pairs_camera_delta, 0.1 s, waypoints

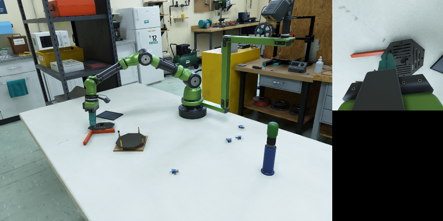R -400 67 1302, -3 97 24, 1 -24 97, 5. Camera 590, -6 -92 -38

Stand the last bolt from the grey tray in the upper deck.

position x=+0 y=+10 z=+3 rotation rx=-0.4 ry=-0.7 rz=-0.2 grip=-1
